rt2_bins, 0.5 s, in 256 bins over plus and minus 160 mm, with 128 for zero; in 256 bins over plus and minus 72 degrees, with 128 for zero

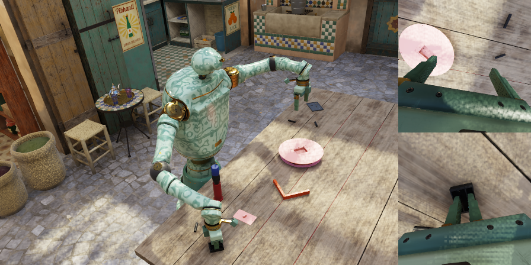R 517 -510 19, -1 1 -100, 76 -65 -1, 15. L 454 399 235, 0 0 -100, 0 100 0, 110. Base. Camera 1156 -1188 1173, -58 61 -54, 77 63 -11

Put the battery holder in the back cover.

0 130 140 175 128 128 129 236 128 128 128 128 128 128 0 128 128 128
